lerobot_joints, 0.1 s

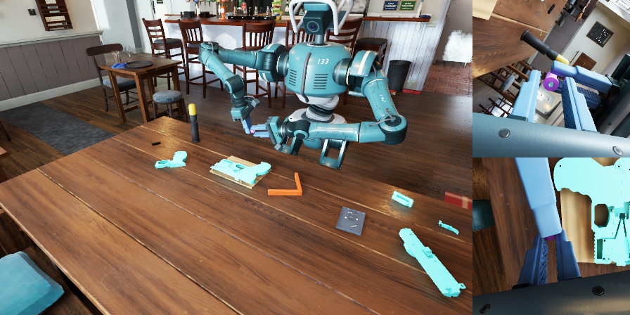R joints 107 43 -112 111 -66 71 -37, 381 -132 941, -20 19 -96, 97 14 -18, 11. L joints 66 35 -94 113 -89 7 -98, 377 -102 940, 10 -97 -24, 35 -19 92, 26. Torso joints 374. Base. Camera 1281 476 1443, -69 -52 -51, -59 81 -3
{"right_j1.pos": 107.0, "right_j2.pos": 43.0, "right_j3.pos": -112.4, "right_j4.pos": 111.3, "right_j5.pos": -66.0, "right_j6.pos": 71.2, "right_j7.pos": -37.0, "right_grip.pos": 10, "left_j1.pos": 65.8, "left_j2.pos": 34.6, "left_j3.pos": -93.7, "left_j4.pos": 113.2, "left_j5.pos": -88.7, "left_j6.pos": 6.8, "left_j7.pos": -98.4, "left_grip.pos": 24, "t1.pos": 374.2, "forward.pos": 0.0, "left.pos": 0.0, "turn_left.pos": 0.0}

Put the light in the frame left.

{"right_j1.pos": 107.0, "right_j2.pos": 43.0, "right_j3.pos": -112.4, "right_j4.pos": 111.2, "right_j5.pos": -66.0, "right_j6.pos": 71.2, "right_j7.pos": -37.0, "right_grip.pos": 0, "left_j1.pos": 63.4, "left_j2.pos": 37.3, "left_j3.pos": -90.6, "left_j4.pos": 114.6, "left_j5.pos": -83.3, "left_j6.pos": 9.3, "left_j7.pos": -105.0, "left_grip.pos": 24, "t1.pos": 374.2, "forward.pos": 0.0, "left.pos": 0.0, "turn_left.pos": 0.0}
